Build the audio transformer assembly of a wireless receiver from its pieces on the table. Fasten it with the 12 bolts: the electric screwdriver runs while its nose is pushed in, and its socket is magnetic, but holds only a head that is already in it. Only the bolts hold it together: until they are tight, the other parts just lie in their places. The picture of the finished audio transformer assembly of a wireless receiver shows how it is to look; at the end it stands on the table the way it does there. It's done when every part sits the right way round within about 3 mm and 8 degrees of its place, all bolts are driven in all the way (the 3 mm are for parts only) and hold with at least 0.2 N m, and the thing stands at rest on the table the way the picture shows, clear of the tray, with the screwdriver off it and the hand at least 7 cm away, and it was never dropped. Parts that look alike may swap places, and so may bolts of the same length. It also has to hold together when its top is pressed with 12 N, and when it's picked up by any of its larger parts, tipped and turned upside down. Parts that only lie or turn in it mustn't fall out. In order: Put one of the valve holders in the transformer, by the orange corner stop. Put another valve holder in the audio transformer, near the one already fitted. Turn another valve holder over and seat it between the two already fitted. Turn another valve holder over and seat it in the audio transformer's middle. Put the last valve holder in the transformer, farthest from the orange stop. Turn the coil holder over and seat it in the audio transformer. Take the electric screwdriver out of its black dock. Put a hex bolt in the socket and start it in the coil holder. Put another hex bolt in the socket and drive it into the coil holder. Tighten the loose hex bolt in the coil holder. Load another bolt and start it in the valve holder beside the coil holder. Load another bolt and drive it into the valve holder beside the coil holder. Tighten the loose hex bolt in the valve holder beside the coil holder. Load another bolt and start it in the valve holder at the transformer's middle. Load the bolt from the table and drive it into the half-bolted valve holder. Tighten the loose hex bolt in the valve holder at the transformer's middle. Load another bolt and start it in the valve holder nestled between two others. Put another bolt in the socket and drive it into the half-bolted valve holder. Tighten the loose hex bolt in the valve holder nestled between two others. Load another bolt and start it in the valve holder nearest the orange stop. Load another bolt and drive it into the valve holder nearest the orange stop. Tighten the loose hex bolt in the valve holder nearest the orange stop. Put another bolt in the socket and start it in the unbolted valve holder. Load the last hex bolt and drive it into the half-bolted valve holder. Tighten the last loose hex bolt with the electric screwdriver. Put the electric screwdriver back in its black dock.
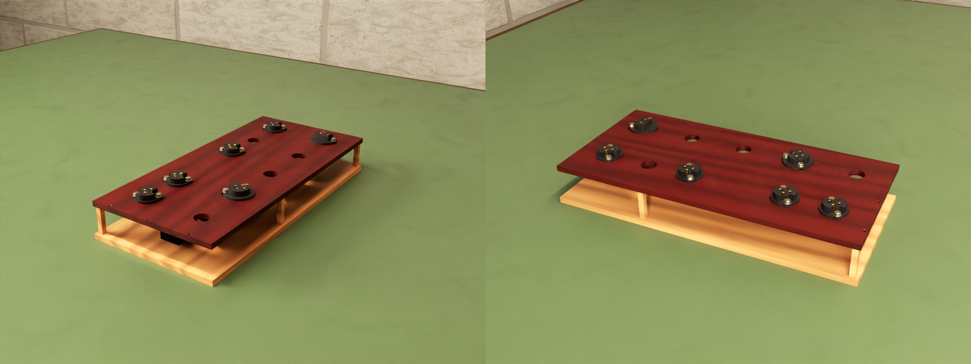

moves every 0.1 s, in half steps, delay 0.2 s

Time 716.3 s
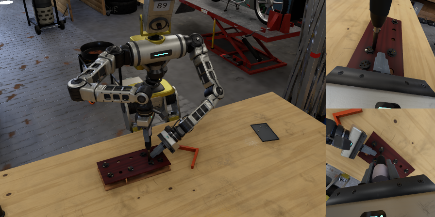C534 R481714515507600500478501403034e408664535 L483747522424553461454501589000e565709603

hold
hold
hold
hold
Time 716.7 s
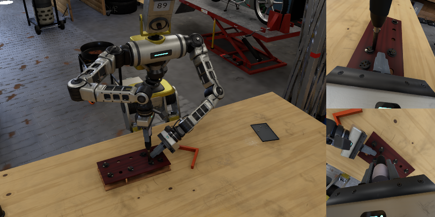C534 R481714515506600500478501403034e408664535 L483747522424553461454501589000e565709603

hold
hold
hold
hold
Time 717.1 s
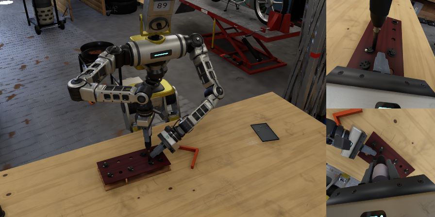C534 R481714515507600500478501403034e408664535 L483747522424553461454501589000e565709603

hold
hold
R498486505
R496486506
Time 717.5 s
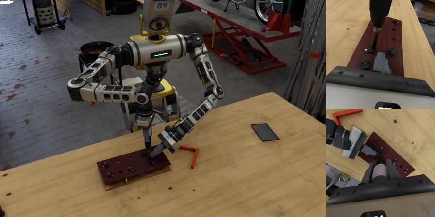C534 R481714515506600500478501403034e408664535 L483747522424553461454501589000e565709603

R496486506502500499500
hold
R498484505500500500500
hold
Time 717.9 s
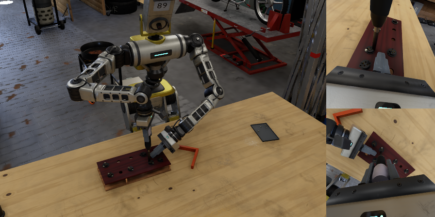C534 R481714515507600500478501403034e407664535 L483747522424553461454501589000e565709603

hold
hold
hold
hold
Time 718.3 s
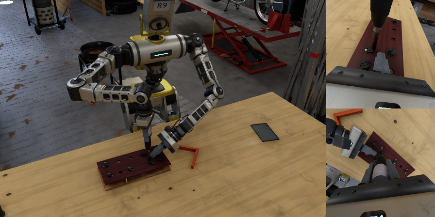C534 R481714515507600500478501403034e407664535 L483747522424553461454501589000e565709603

hold
hold
hold
hold
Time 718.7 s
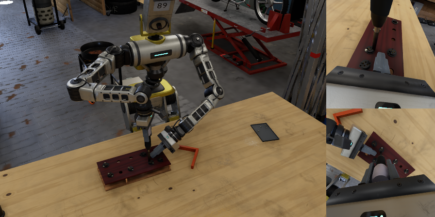C534 R481714515507600500478501403034e407664535 L483747522424553461454501589000e565709603

hold
hold
hold
hold
